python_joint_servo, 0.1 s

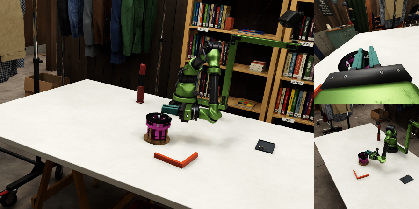R joints -44 47 -5 107 -106 118 -65, 375 51 135, 28 -96 -2, -96 -28 0, 18. Camera 1676 620 633, -86 -40 -32, -45 89 9
arm.servo_j([-0.769, 0.829, -0.095, 1.861, -1.849, 2.061, -1.139])
arm.gripper.move(0.018)

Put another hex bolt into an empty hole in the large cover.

arm.servo_j([-0.789, 0.805, -0.095, 1.834, -1.818, 2.089, -1.193])
